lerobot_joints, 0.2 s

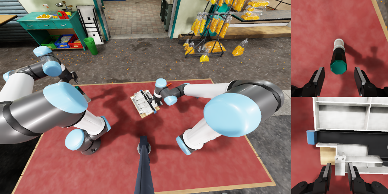R joints 23 3 134 137 91 86, 366 -143 62, 0 0 -100, 89 45 0, 29. L joints -35 -9 112 103 90 -155, 479 549 258, 1 0 -100, 86 -50 1, 52. Camera -89 -5 852, 56 -4 -83, -6 -100 0
{"right_j1.pos": 23.5, "right_j2.pos": 3.0, "right_j3.pos": 133.7, "right_j4.pos": 136.6, "right_j5.pos": 90.5, "right_j6.pos": 86.4, "right_grip.pos": 34, "left_j1.pos": -34.8, "left_j2.pos": -9.4, "left_j3.pos": 111.8, "left_j4.pos": 102.5, "left_j5.pos": 90.1, "left_j6.pos": -155.0, "left_grip.pos": 61}

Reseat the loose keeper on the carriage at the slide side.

{"right_j1.pos": 23.5, "right_j2.pos": 3.1, "right_j3.pos": 133.9, "right_j4.pos": 137.0, "right_j5.pos": 90.5, "right_j6.pos": 86.5, "right_grip.pos": 34, "left_j1.pos": -34.8, "left_j2.pos": -9.4, "left_j3.pos": 111.8, "left_j4.pos": 102.5, "left_j5.pos": 90.1, "left_j6.pos": -155.0, "left_grip.pos": 61}
